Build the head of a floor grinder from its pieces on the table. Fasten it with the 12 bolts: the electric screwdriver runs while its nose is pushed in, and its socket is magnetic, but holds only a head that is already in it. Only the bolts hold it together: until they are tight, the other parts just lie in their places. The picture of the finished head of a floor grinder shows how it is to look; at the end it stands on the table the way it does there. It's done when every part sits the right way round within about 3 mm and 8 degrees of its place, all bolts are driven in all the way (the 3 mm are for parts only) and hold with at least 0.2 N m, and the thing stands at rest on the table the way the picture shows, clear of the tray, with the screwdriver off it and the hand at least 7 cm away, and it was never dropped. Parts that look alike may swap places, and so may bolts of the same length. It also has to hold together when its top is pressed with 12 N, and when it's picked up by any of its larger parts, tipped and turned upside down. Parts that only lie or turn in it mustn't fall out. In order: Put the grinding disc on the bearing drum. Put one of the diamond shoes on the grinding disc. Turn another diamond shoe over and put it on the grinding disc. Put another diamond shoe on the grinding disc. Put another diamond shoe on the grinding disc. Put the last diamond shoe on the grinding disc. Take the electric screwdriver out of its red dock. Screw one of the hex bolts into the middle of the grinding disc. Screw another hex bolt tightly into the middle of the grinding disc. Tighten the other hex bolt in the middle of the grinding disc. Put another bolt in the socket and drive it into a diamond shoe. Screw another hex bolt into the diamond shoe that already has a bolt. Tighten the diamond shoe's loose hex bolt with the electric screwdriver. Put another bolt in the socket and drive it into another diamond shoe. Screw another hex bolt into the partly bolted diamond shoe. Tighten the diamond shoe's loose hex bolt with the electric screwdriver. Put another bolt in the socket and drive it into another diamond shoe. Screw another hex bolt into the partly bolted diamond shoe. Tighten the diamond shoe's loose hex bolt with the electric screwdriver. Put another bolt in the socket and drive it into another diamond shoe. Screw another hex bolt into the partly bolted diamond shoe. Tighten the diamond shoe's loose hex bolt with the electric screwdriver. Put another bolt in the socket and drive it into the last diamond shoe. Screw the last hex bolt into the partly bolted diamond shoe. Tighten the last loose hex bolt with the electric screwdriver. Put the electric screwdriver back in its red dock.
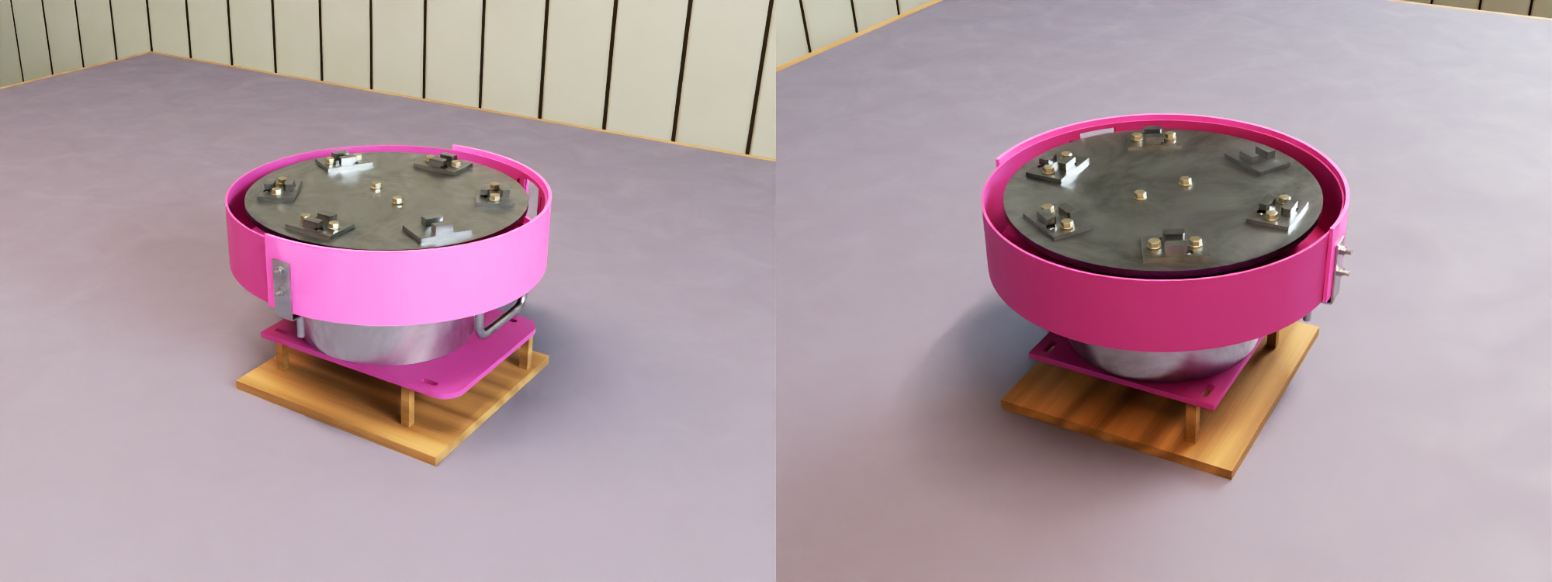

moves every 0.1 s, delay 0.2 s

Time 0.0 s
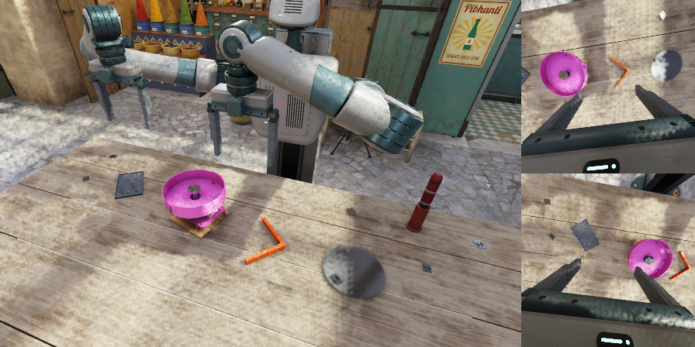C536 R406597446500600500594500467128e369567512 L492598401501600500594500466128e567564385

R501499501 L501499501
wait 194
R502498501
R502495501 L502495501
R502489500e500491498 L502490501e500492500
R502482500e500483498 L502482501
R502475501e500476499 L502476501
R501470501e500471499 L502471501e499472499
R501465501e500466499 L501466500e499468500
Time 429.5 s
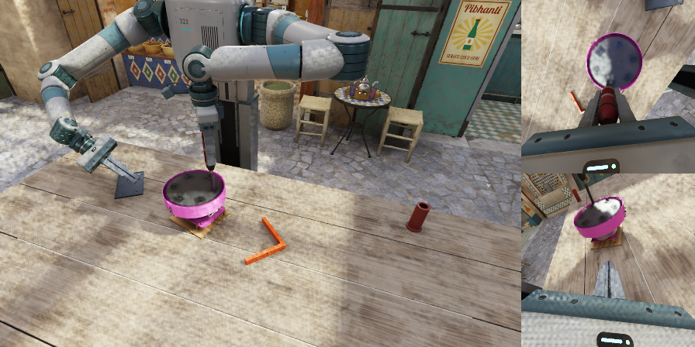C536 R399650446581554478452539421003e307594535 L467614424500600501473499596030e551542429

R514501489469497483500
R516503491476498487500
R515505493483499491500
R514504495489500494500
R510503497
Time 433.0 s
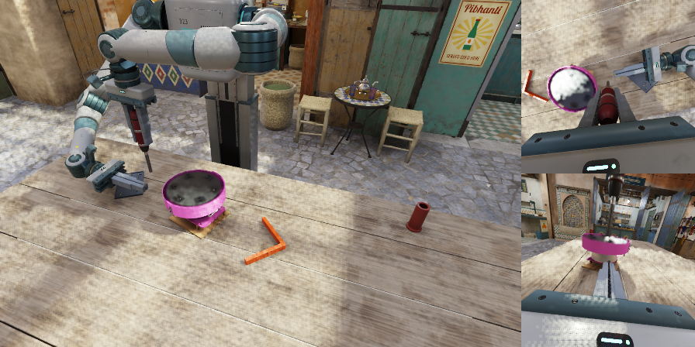C536 R408652439594510467467501406003e328622541 L414608439500600501407500538030e497536421

L494522503500487501500
L498518502
L500511501
L501505501
hold
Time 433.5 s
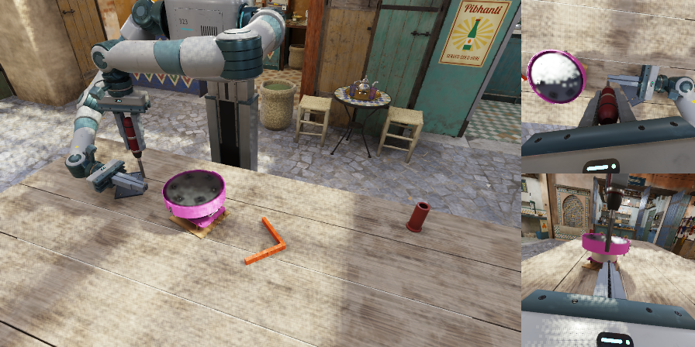C536 R408652439594510467467501406003e328622541 L407616441500600500400500508030e490541422

hold
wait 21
L501499500
L501500497
L501502494
L501503494
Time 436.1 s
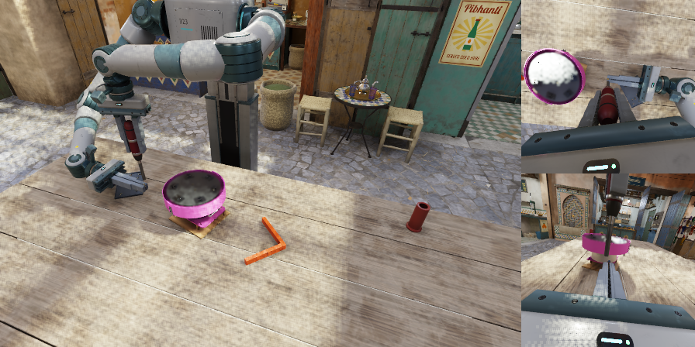C536 R408652439594510467467501406003e328622541 L407618441500600500400500508030e490542422

L501503497
L501503499
R501498501 L501503501
L501503501
L501503501500503500500
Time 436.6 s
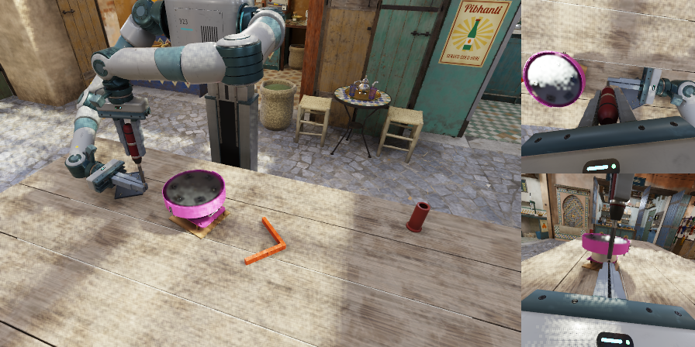C536 R408652439594510467467501406003e328622541 L407620439500600500400500508030e490543422

L502503500500513500500
L502503500500524500500
L502502500500531500500
L502501500500535500500
L502501500499536500500
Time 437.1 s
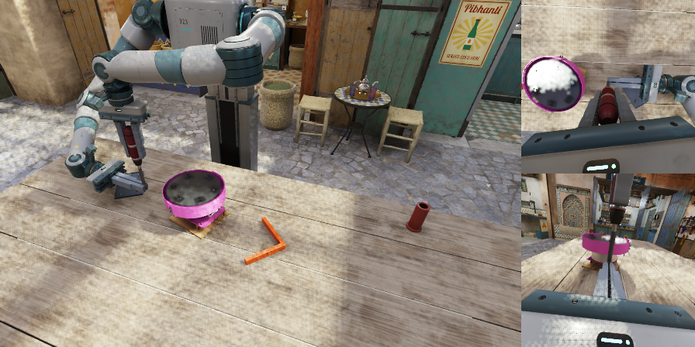C536 R408652439594510467467501406003e327621541 L407621439499600500402499520030e490544422

L502501500499537500500
L502500500500537500500
L502500500500537500500
L501500500500536500500
L501500501499536500500
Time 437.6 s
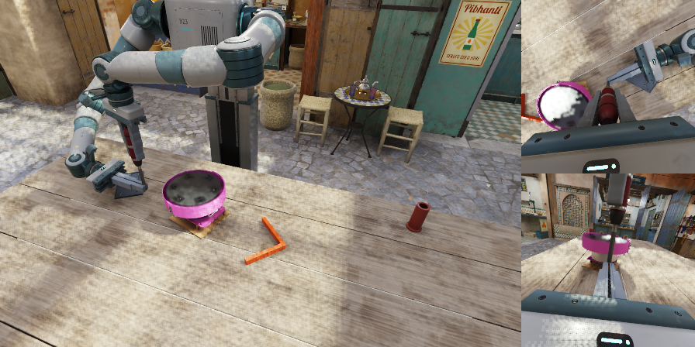C536 R408652439594510467467501406003e327621541 L407621439500600501427499569030e491544422

L501500501500537500500
L501500501500537500500
L501500500500537500500
L501500500500537500500e498499500
L501499500500536500500
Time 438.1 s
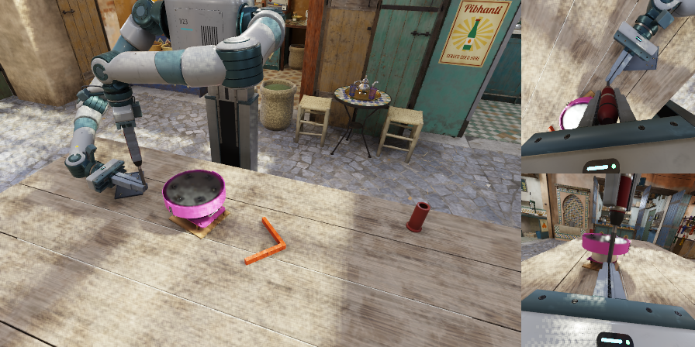C536 R408652439594510468467501406003e327621541 L407621439500600501472499596030e490544422

L500499501500536500500
L500499501500536500500
L500499501500537501500
L501499501500537501500
L501499501500537501500
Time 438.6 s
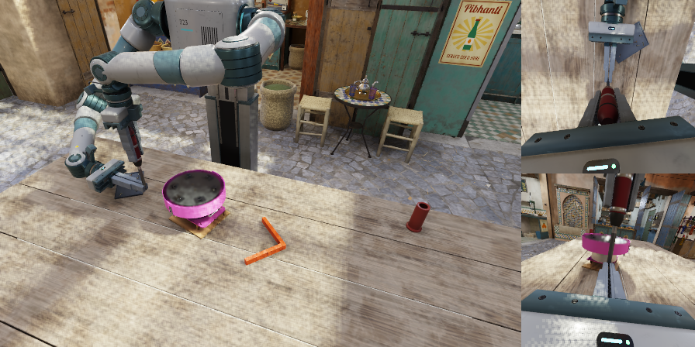C536 R407652439594510467467501406003e327622541 L407622438501600501518499598030e489544422

L501499501500536500500
L500499501500534500500
L500499501500524500500
hold
hold
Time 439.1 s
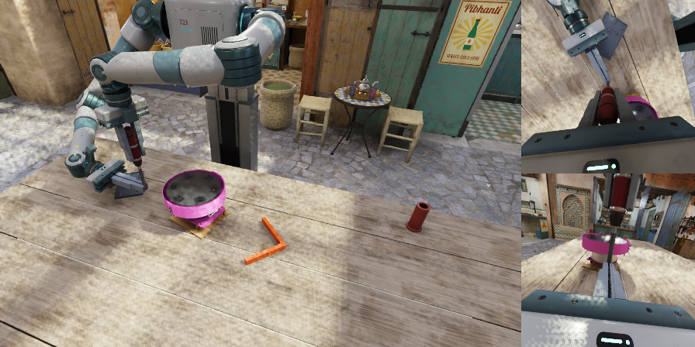C536 R408652439594510467467501406003e327622541 L407622438501600501568499574030e489544422

hold
hold
hold
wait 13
R501499500500500500514
R501499501500500500506 L501498501
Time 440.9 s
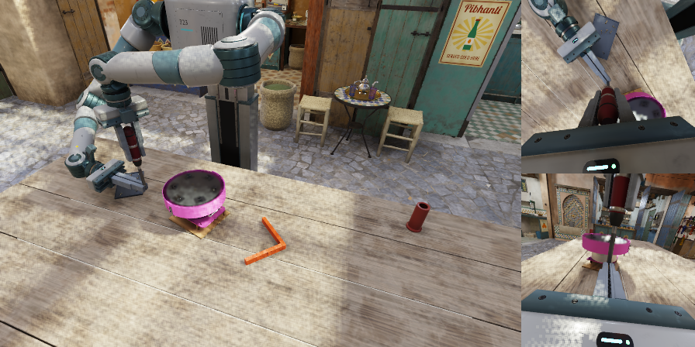C536 R407652439594510467467501406003e327622541 L407622438501600501572499569030e489544422

R499499501500500501505 L501497501
R493501504501500503500 L502492500501499500500
R486502507502500506500 L504487500501497500500
R480504511504500512500 L510480499500490500500
R478506513507500519500 L517474498500483500500e517483498
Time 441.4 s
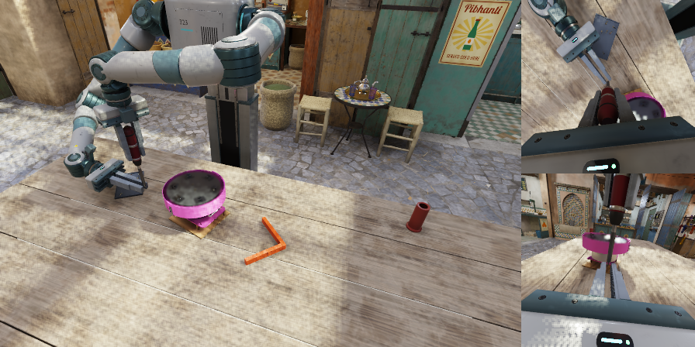C536 R406652439594512468467501406012e326621541 L407621438501600501572498569030e489544422

R480509515510500528500e460450495 L526468496500473500500
R484510516513500534500 L534466494500466500500e534477498
R487511517514500538500 L542470493500464500500
R487509517514501540500 L548474492500465500500
R486508517515501541500 L555481492500469500500
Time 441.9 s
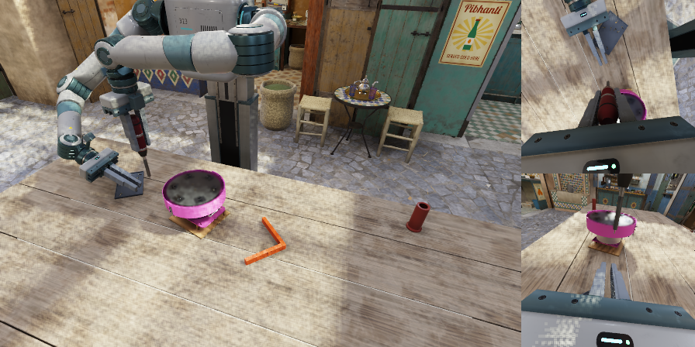C536 R399656445584546472467503406012e313606542 L416610437501600501547499588030e497537421

R486508517515502541497 L562488493500472500500
R485507516515502542509 L567494494500475500500
R484506515514502542500 L569497495500477500500e567499509
R483504515514502542500 L569498494501478499500
R483503516514502541497 L567499494501478499500
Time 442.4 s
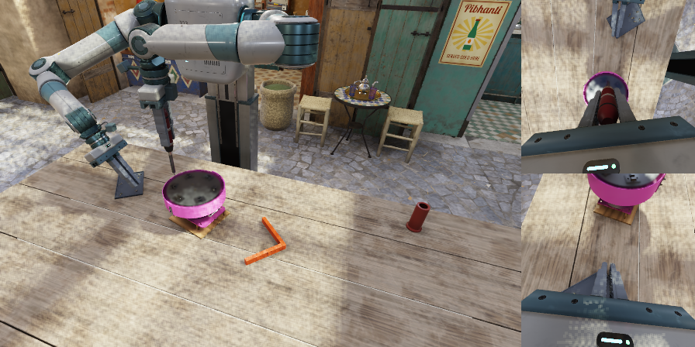C536 R393660452545588486464504407011e306586526 L439604433499600501506499600030e520533421

R485505515513501538500 L560503495500480499500
R487507513511501534505 L550505495500483500500
R490511509509501526500 L535508497500488500500
R494514507506501518500 L522510499
R496514505504500511500 L511510500500497499500e508504504
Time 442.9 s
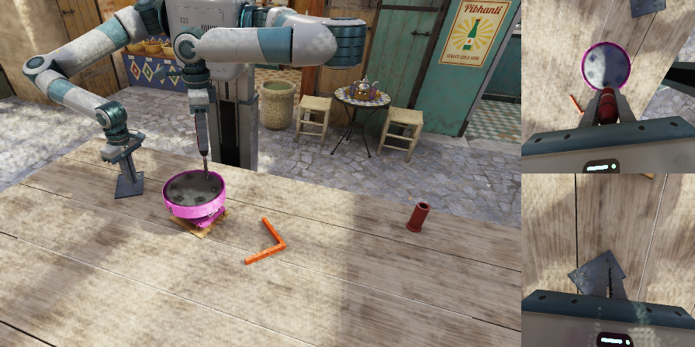C536 R387662458495600503461501408009e319579503 L464606429499600501478499597030e547534427

R498511504502500507500 L504507501
L501503501
R500502501 L499499501
hold
R500500502
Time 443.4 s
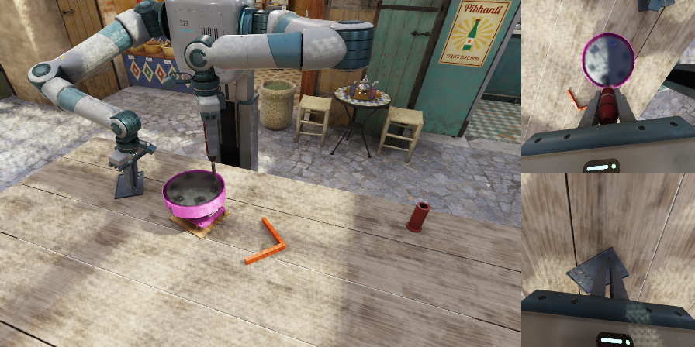C536 R386667459481598508460499408009e327582495 L468609429500600501474499596030e552536429

hold
hold
hold
hold
hold
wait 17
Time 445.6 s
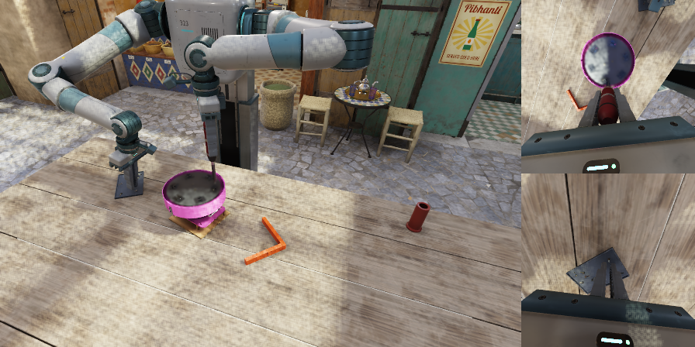C536 R386667459481598508460500408009e327582495 L468610429500600501474499596030e552536429

hold
hold
hold
hold
hold
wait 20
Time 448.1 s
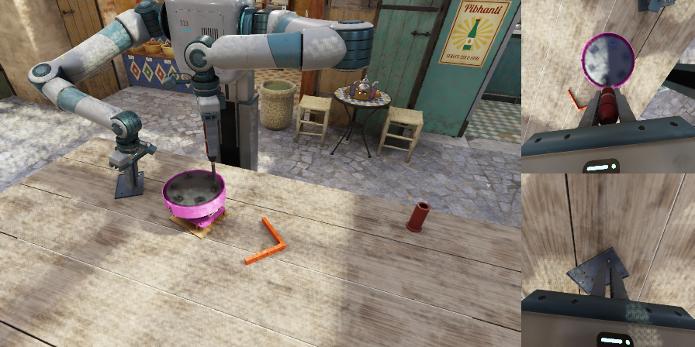C536 R386667459481598508460499408009e327582495 L468610429500600501474499596030e552536429

hold
hold
hold
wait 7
R500500501 L500499501
R499501501 L499501500
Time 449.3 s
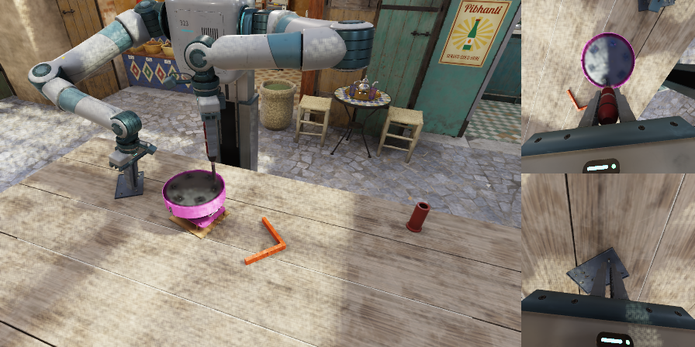C536 R386667459481598508460500408009e327582495 L468610429500600501474499596030e552536429

R499504501 L499502500
R499506502500501500500 L499503500
R499507502 L499503500
R499506502 L500502501
R499505501 L500502501
R499504501 L500501501
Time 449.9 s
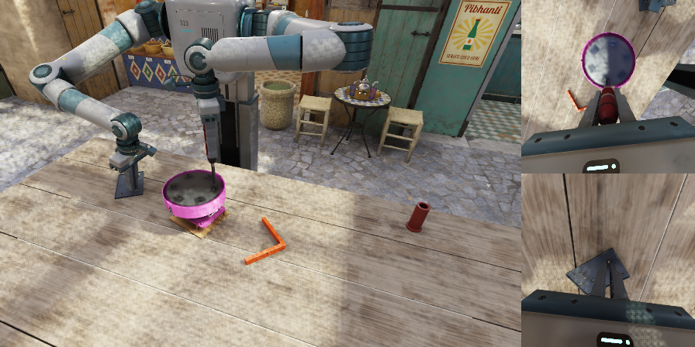C536 R386669459481598508460500408009e327583495 L467611429500600501474499596030e552537429

R499504501 L500501501
R500503501
L499502501
hold
hold
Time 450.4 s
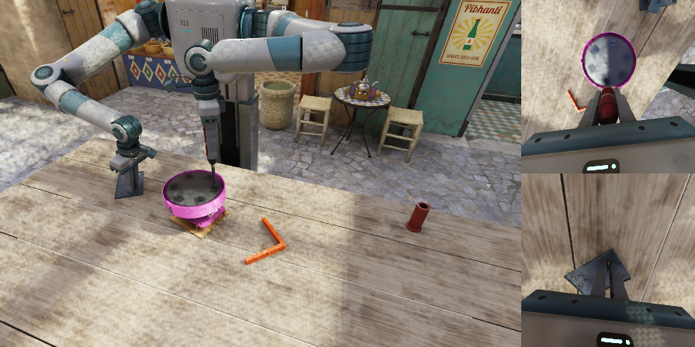C536 R385671459481598508460500409009e327584495 L467612428500600501474499596030e552537429

L500501501
hold
hold
hold
hold
hold
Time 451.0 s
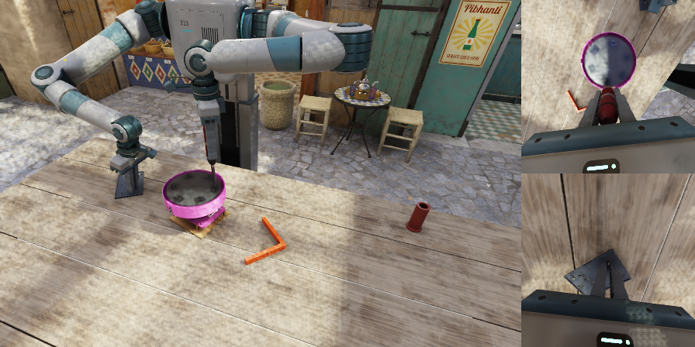C536 R385671459481598508460500409009e327584495 L467612428500600501474499596030e552537429

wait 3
R500500500 L499499502
L499499503
hold
L498500503
L499498501
R500500501500500500497 L499498500
L501498499
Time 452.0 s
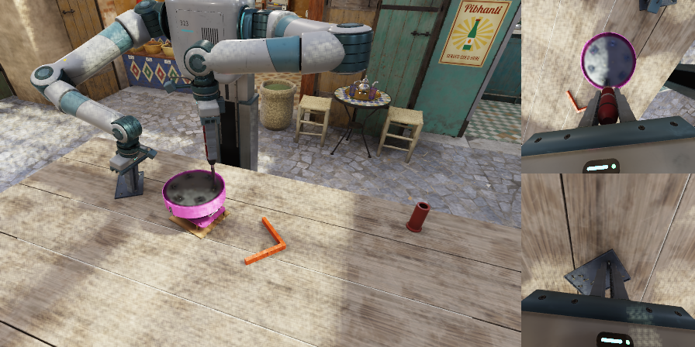C536 R385671459481598508460500408009e327584495 L467612429500600501474499596030e552537429

hold
L502498501
L501498502
L500498503
L499498503
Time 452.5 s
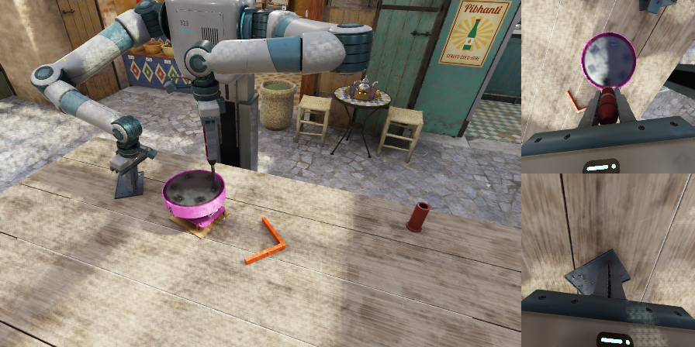C536 R385671459481598508460500408003e328584495 L467612428500600502474498596030e552537429

L498498502
hold
L498499500
L499499500
L500499501
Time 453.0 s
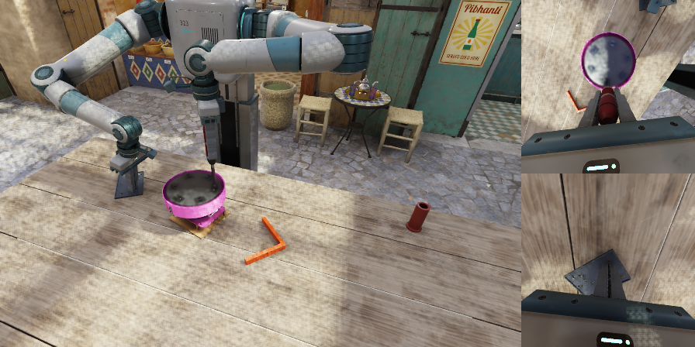C536 R385671459481598508460500408003e328584495 L467612429500600501474499596030e551537429

L501499501
hold
hold
hold
hold
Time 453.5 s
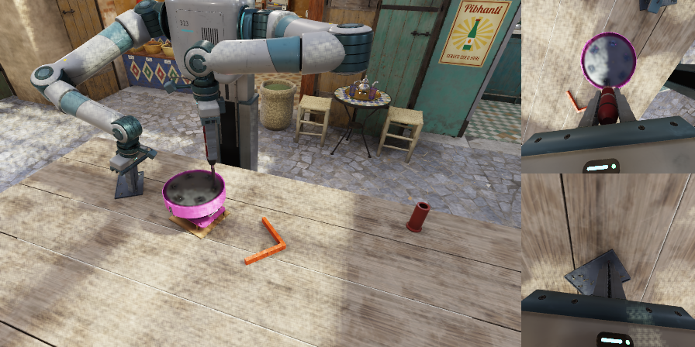C536 R385671459481598508460500408003e328584495 L467612428500600501474499596030e552538429

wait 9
L500500502
L500501502
L500502502
L499502501
L499501500
hold
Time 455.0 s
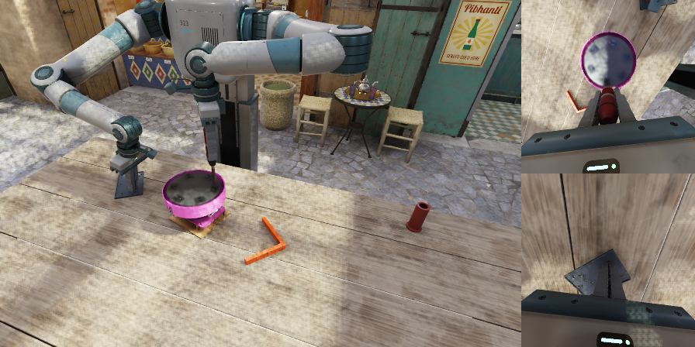C536 R385671459481598508460500408003e327584495 L467613429500600501474499596030e552538429

L500501500
L501501501
L501501502
L500500503
L499500502
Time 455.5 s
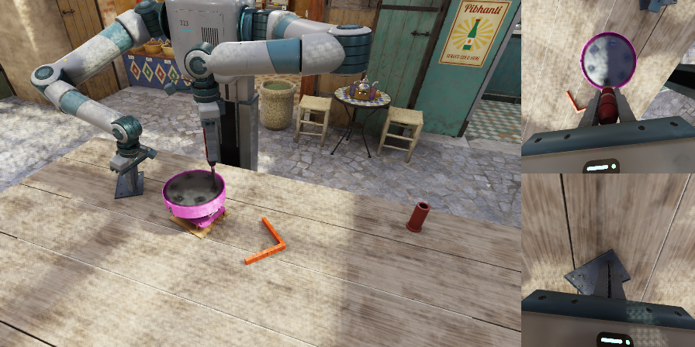C536 R385671459481598508460500408003e328584495 L467613428500600502474498596030e552538429

hold
L499501500
hold
hold
L500501501
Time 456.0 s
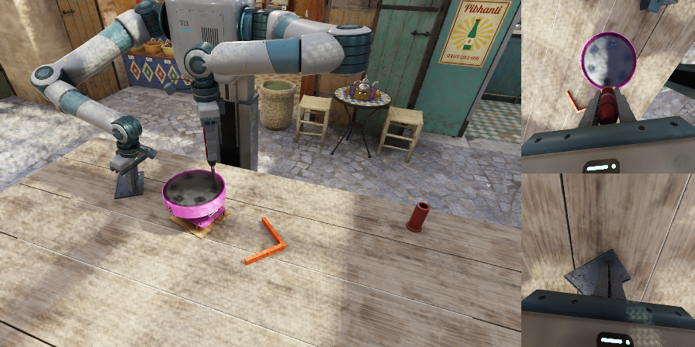C536 R385671459481598508460500408003e328584495 L467613429500600501474499596030e551538429

L500502502
hold
hold
hold
hold
hold
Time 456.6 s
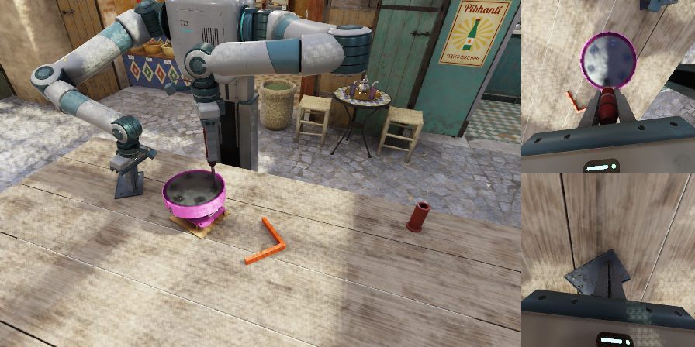C536 R385671459481598508460500408003e328584495 L467613429500600501474499596030e552538429

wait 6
L500500501
L500499501
L500499500
hold
L500500500
hold
L501500501
